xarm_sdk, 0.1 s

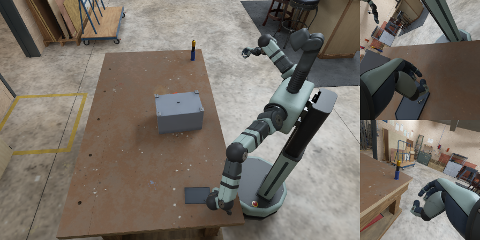R 523 -474 252, 52 27 -81, 68 -70 20, 5, tips 14 26 91, 15 52 92, 5 36 62, -8 34 55. L 123 571 44, -1 0 -100, -25 97 0, 2, tips 15 -29 90, 15 -50 92, 5 -37 62, -9 -34 56. Base. Camera -4 1091 1251, 39 -54 -75, -81 -59 0
right.set_servo_cartesian([523.1, -474.5, 252.1, 165.9, -33.5, 51.9])
right.set_gripper_position(57)
right.move_thumb(14.5, 26.3, 90.6)
right.move_index(15.1, 52.3, 91.7)
right.move_middle(5.4, 36.2, 62.4)
right.move_ring(-8.2, 33.7, 55.3)
left.set_servo_cartesian([122.9, 571.2, 44.4, -179.8, -0.4, -165.3])
left.set_gripper_position(24)
left.move_thumb(14.9, -28.5, 90.3)
left.move_index(15.0, -50.1, 91.9)
left.move_middle(5.2, -36.7, 62.0)
left.move_ring(-8.5, -33.8, 55.6)
base.move(0.0, 0.0, 0.0)

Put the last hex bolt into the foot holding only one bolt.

right.set_servo_cartesian([523.1, -476.7, 250.9, 166.0, -33.5, 51.8])
right.set_gripper_position(51)
right.move_thumb(14.6, 26.8, 90.6)
right.move_middle(5.4, 36.2, 62.5)
right.move_ring(-8.2, 33.6, 54.6)
left.set_servo_cartesian([122.9, 569.6, 45.5, -180.0, -0.4, -165.3])
left.set_gripper_position(23)
left.move_thumb(14.9, -28.4, 90.4)
left.move_index(14.9, -50.1, 91.9)
left.move_middle(4.8, -36.8, 61.4)
left.move_ring(-8.7, -33.8, 55.2)
base.move(10.7, 35.7, -3.4)
